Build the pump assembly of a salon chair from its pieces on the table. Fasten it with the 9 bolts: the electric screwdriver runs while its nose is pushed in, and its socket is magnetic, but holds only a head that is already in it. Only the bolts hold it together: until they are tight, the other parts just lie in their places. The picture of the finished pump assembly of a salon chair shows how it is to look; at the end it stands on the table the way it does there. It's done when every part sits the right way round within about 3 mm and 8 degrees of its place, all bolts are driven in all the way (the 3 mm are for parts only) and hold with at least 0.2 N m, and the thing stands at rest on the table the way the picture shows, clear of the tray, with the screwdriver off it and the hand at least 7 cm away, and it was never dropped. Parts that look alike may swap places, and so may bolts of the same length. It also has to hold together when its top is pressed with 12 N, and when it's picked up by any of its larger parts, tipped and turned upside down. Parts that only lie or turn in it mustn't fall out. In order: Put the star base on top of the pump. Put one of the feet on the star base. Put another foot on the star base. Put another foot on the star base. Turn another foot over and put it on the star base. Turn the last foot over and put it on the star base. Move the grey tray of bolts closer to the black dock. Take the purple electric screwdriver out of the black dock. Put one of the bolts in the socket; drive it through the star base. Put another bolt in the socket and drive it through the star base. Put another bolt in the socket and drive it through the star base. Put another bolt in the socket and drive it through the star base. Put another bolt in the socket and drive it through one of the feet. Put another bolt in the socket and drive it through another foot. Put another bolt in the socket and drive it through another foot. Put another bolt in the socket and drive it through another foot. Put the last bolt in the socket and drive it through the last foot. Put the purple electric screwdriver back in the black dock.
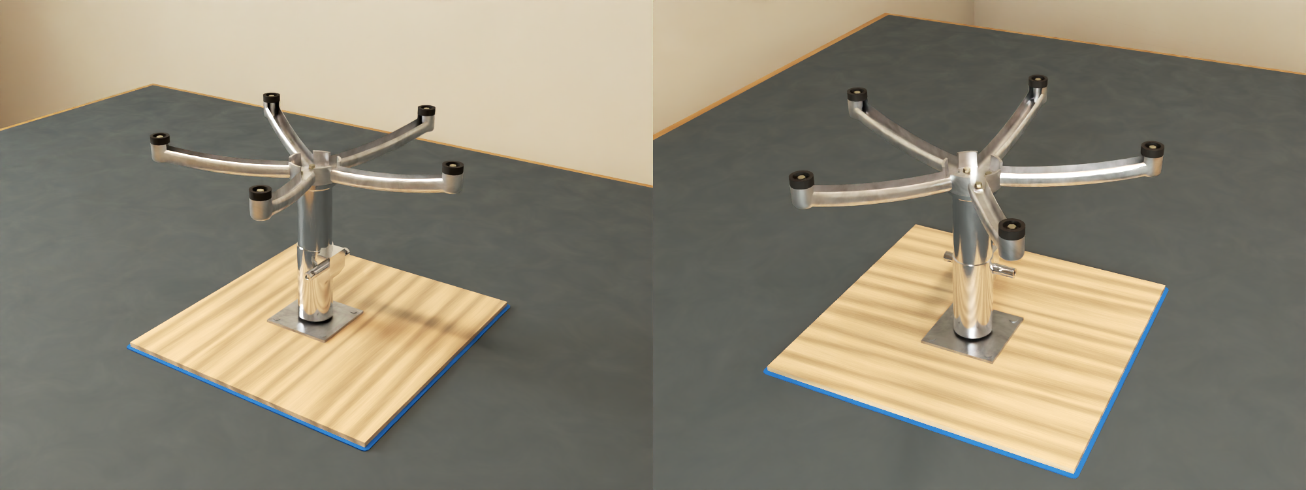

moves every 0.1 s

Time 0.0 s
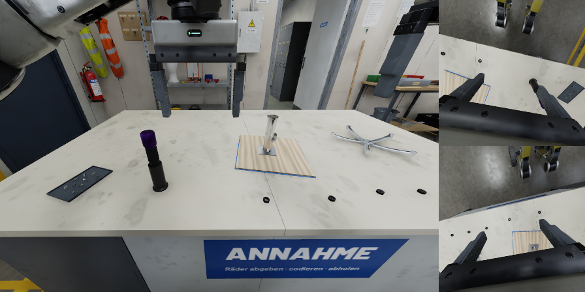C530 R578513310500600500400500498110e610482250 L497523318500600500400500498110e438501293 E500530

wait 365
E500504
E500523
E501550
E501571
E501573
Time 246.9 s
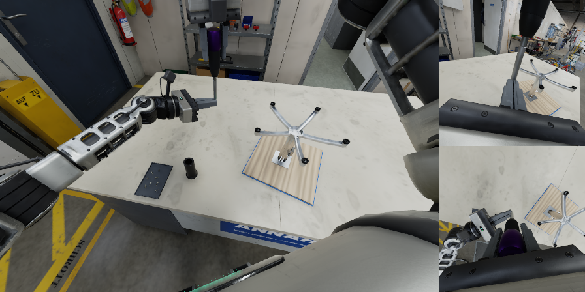C550 R502544363501600500595499531037e559504321 L503577363586519546547500412001e422565273 E482550

hold
hold
hold
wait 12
L500500500500500500514
L500500500500500500509
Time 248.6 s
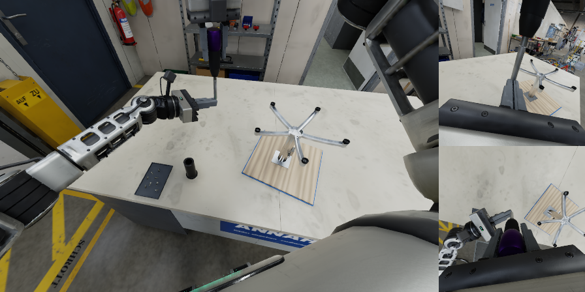C550 R502544363501600501595499532037e559504321 L503577363586519546547500412012e422564273 E482550

hold
L493501496
L483504491
L472503485
L464500480
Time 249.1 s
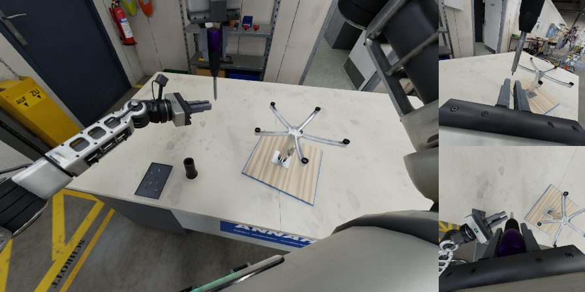C550 R502544363501600501595499532037e559504321 L496578359586519547547500412009e416566269 E482550

R508501498 L460504479504502507500
R520503496 L461512481509505517500
R534506496 L469520486512508525500
R544508495 L476526491513510529500
R549510493 L480529493513512531500
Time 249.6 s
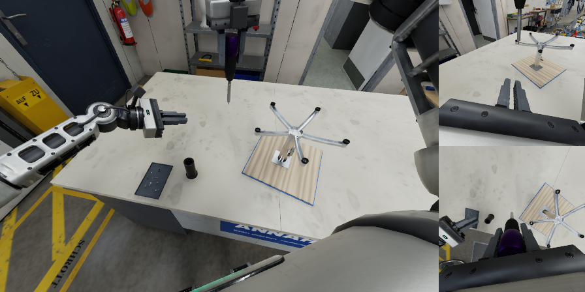C550 R516547362500600501595499531037e573506320 L477587350581541543533529410009e403560261 E482550

R550510492499500500500e547506488 L480529493513515531500e494480505
R551510491 L479528493512517531500
R550510491 L478528493510519530500
R550511492 L478527493509521529500
R549510493 L478527493508522528500
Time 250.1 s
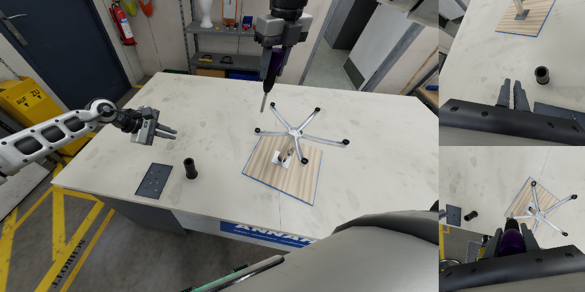C550 R544554357500600501595500531037e598512312 L465603347559574531477553418009e402552265 E482550

R549509493 L478527492506523527500
R550509493 L477526492504525526500
R548509493 L478525492502527525500
R544509493 L477525492500527525500
R535510494 L477525492498528523500
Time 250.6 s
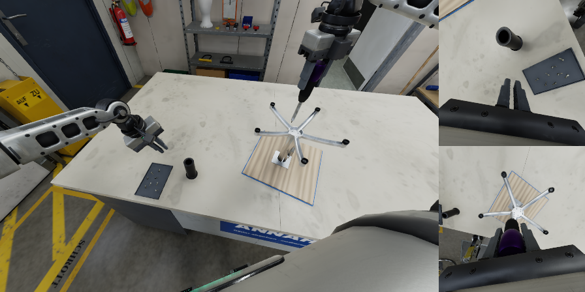C550 R570559354500600501595500532037e615519299 L453617342528595515421532447009e407548271 E482550

R526512496 L477524492496528522500
R515513498 L480525494495525519500
R505512499 L484527495495521515500
R500508500 L489528496496514509500
L495526497498507504500
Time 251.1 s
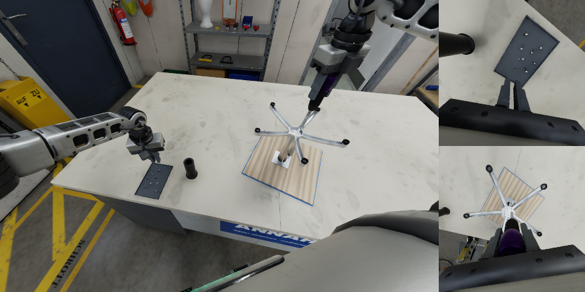C550 R577566353500600500595499532037e619522294 L443632339501600500401501485009e416550277 E482550

L499522499
L500516500
R500499500 L501509500
hold
hold
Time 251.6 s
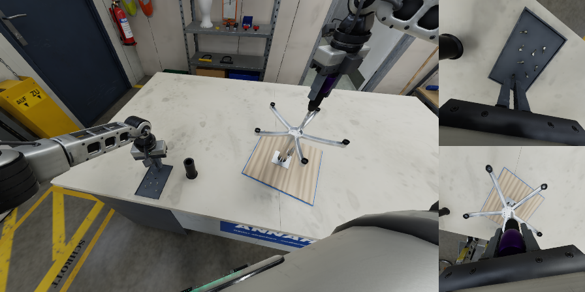C550 R578566353500600500595499532037e619522294 L443639338500600500401500487009e420555277 E482550

hold
hold
hold
hold
hold
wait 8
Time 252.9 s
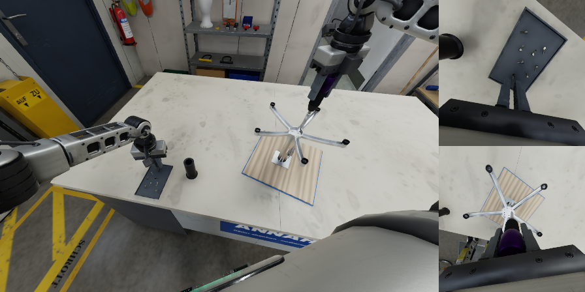C550 R578566353500600500595499532037e619522294 L443639339500600500401500487009e420554277 E482550

hold
hold
hold
hold
hold
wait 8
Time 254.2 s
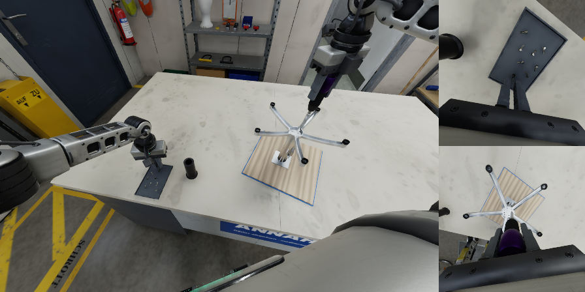C550 R578566353500600500595499532037e619522294 L443639339500600500401500487009e420554277 E482550

hold
hold
hold
hold
hold
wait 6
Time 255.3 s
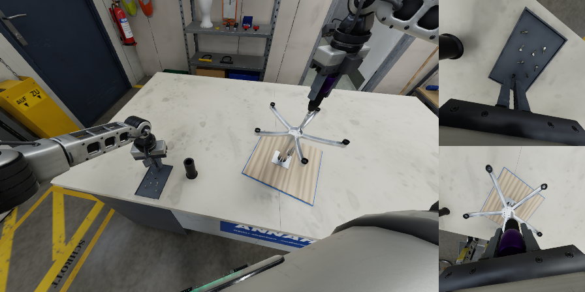C550 R578566353500600500595499532037e619522294 L443639339500600500401500487009e420554277 E482550

hold
hold
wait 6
L500502500
R499501500 L499509501
R499503500 L499513501500501500500
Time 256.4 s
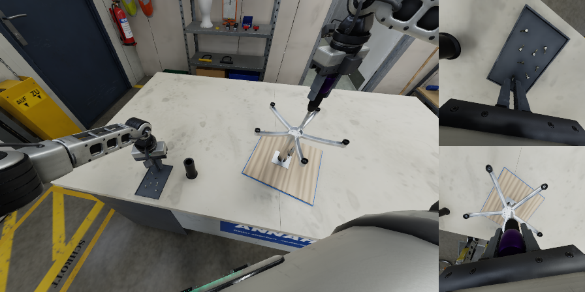C550 R577567353500600500595499532037e619522295 L443642339500600500401500487009e421556277 E482550

R499505500 L500511501
R500506500 L499508500
R500506500
R500505500
R500504500
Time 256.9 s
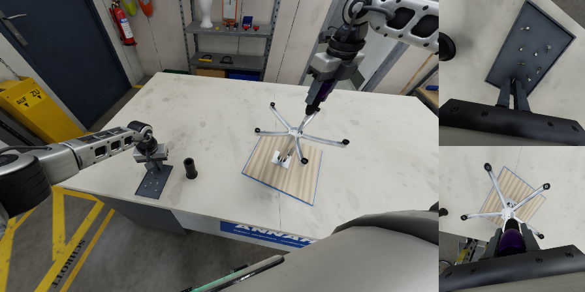C550 R577570353500600500595499532037e619523294 L442644339500600500401500488009e423557277 E482550

R500502500
R501500500
hold
R500499499
R499499499
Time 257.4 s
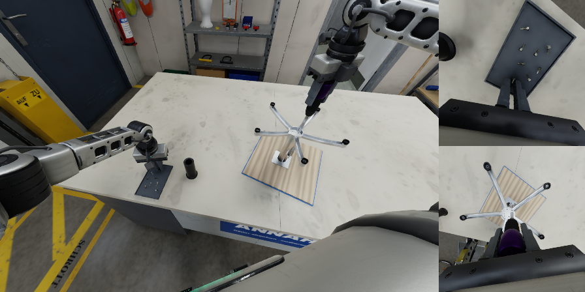C550 R577571353500600501595500531037e619524294 L442644339500600500401500488009e423557277 E482550

R498499500
R498499501
R499500502
R500500502
R500500501
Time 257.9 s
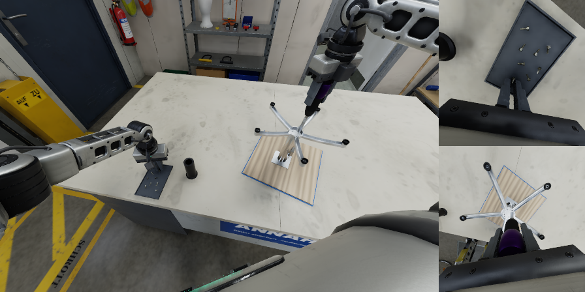C550 R577571353501600500595499532037e618523295 L442644339500600500401500488009e423557277 E482550

R500501500
hold
hold
L500501500500500500491
hold
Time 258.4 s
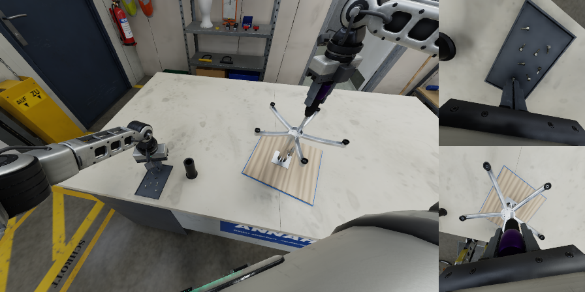C550 R577572353501600500595499532037e619524295 L443644339500600500401500488001e423557277 E482550

hold
hold
hold
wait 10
R500499500 L500499500
R500501500e501497499 L500490500
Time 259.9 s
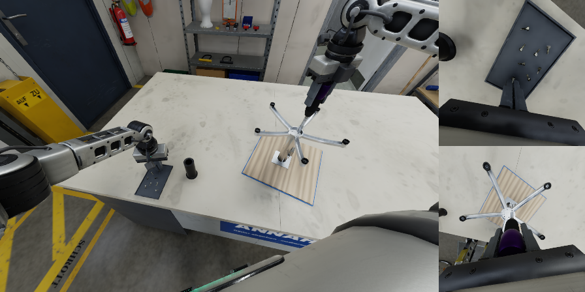C550 R577572353501600500595499532037e619524294 L443644339500600500401500488002e423558277 E482550

R500504500 L500477500500498499500
R500506500 L504466501502491495500
R500508500 L509463502504484489500
R500508500 L512465504505477484500
R500508500 L515471504505473480500
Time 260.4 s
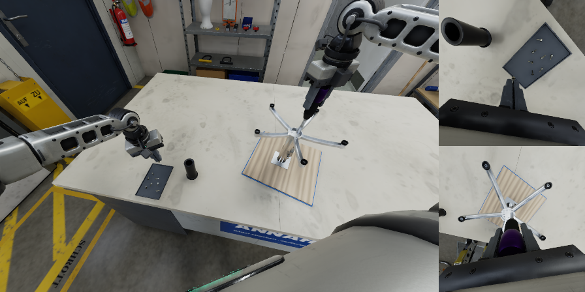C550 R577574353501600500595499532037e619524295 L447627340517598509410519461002e411551274 E482550

L516474504503472478500
L516474505501473477500
L516473505499474476500
L515472505497475475500
L515472504495476475500
